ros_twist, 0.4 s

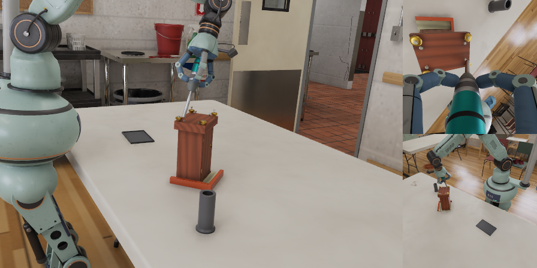R 362 -341 301, -40 -20 -89, -89 -13 43, 28, tips 0 -26 132, 18 8 131, -19 8 131. Base. Camera -193 -1315 494, 50 82 -29, 86 -51 6

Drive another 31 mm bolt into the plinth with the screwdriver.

twist: {linear: {x: 0.002, y: 0.009, z: 0.059}, angular: {x: 0.19, y: -0.34, z: 0.00}}
gripper: {position: 0.013}
thumb: {thumb_x: 0.000, thumb_y: -0.003, thumb_z: 0.001}
index: {index_x: 0.001, index_y: 0.001, index_z: 0.002}
middle: {middle_x: -0.003, middle_y: 0.002, middle_z: 0.003}
cmd_vel: {linear: {x: 0.000, y: 0.000}, angular: {z: 0.000}}
